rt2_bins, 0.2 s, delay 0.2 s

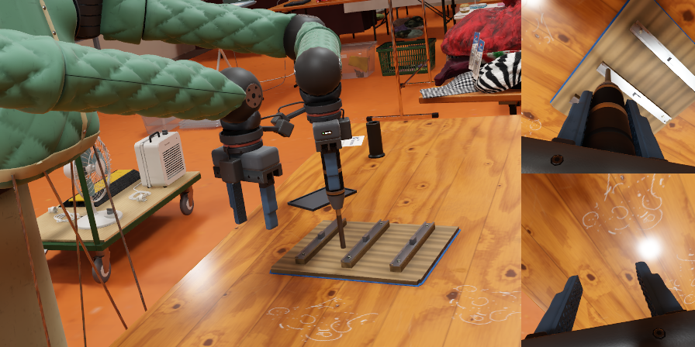R 660 -192 201, 0 0 -100, 94 -34 0, 60. L 719 44 185, 0 1 -100, -34 94 1, 35. Camera 1190 -1274 635, -41 87 -29, 91 38 -15

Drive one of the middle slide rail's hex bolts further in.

0 128 128 128 128 128 128 117 131 128 122 128 128 128 255
